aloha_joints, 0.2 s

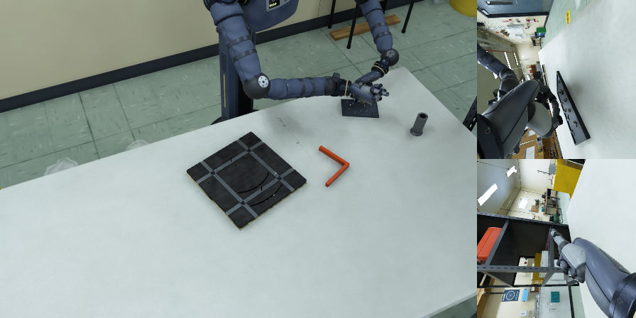R joints 51 12 -95 81 119 45 59, 573 149 217, 33 87 36, 91 -19 -36, 0, tips 66 95 80, 21 38 73, 5 32 65, -11 30 63, -29 43 73. L joints 23 49 -51 82 -55 55 15, 473 174 27, 60 -56 -57, 68 74 -2, 0, tips 17 -39 106, 19 -52 108, 7 -44 68, -10 -41 61, -22 -40 55. Torso joints 739. Base. Camera 1246 -1119 1369, -49 41 -77, 64 77 0
[0.402, 0.853, -0.883, 1.437, -0.958, 0.952, 0.266, 0.00, 0.017, -0.039, 0.106, 0.019, -0.052, 0.108, 0.007, -0.044, 0.068, -0.010, -0.041, 0.061, -0.022, -0.040, 0.055, 0.899, 0.215, -1.658, 1.419, 2.086, 0.792, 1.027, 0.00, 0.066, 0.095, 0.080, 0.021, 0.038, 0.073, 0.005, 0.032, 0.065, -0.011, 0.030, 0.063, -0.029, 0.043, 0.073, 0.739, 0.000, 0.000, 0.000]

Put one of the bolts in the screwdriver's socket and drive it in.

[0.326, 0.850, -0.837, 1.459, -0.924, 0.891, 0.164, 0.01, 0.018, -0.041, 0.105, 0.020, -0.050, 0.106, 0.007, -0.044, 0.068, -0.010, -0.041, 0.061, -0.021, -0.040, 0.055, 0.872, 0.179, -1.663, 1.378, 2.068, 0.800, 1.028, 0.00, 0.064, 0.096, 0.080, 0.021, 0.038, 0.069, 0.005, 0.034, 0.061, -0.011, 0.032, 0.060, -0.029, 0.043, 0.072, 0.739, 0.000, 0.000, 0.000]
